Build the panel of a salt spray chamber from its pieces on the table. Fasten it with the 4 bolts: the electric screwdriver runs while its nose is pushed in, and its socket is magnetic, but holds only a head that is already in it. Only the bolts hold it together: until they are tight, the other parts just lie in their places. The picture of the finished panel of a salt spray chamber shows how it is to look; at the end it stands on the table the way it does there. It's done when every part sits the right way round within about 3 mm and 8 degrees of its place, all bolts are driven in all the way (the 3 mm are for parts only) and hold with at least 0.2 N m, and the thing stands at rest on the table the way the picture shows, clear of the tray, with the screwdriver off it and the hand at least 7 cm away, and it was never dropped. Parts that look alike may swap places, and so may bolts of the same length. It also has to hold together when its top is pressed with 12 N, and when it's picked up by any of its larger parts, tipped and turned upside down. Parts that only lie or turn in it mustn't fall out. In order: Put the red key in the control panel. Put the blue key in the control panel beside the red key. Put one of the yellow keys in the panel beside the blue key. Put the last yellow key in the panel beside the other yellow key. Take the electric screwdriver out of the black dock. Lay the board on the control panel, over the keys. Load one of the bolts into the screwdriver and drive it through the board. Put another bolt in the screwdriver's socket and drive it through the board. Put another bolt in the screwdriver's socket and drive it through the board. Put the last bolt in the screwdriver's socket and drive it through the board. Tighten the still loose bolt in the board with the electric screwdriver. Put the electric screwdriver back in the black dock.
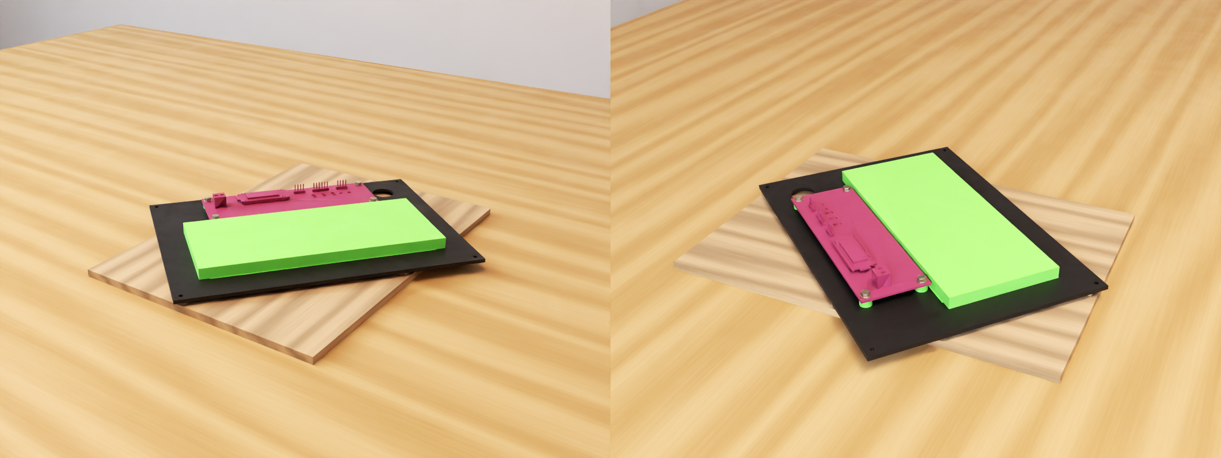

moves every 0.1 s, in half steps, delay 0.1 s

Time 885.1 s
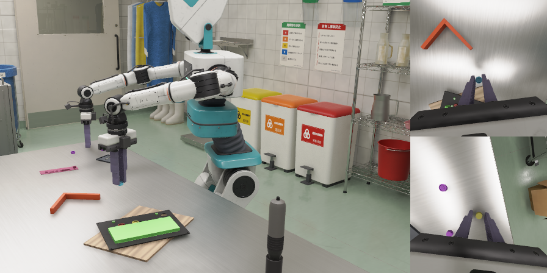C516 R356662774499600500479499598034e420578809 L430641598500600501565499576019e503556588

L533500405498536500500
L531502404498534500500
L531504404498534500500
L533504405498534500500
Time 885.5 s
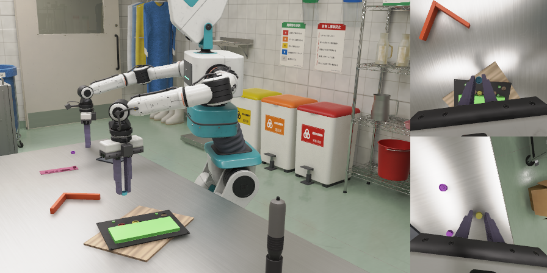C516 R356662774499600500479499598034e420578809 L437641577500600501583499556019e510559586

L530514417498528500500
L523538440498516500500e500502500
L514550464498508500500
L505540485
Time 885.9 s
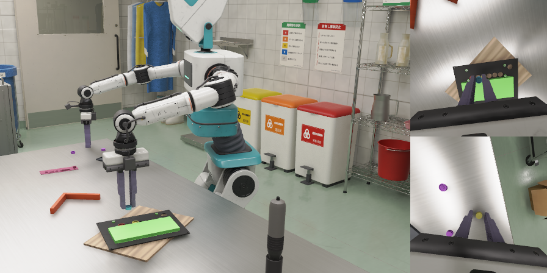C516 R356662774499600501479499598034e420577809 L443648563501600501590499544019e510560586

L501524496
L498510502
hold
hold
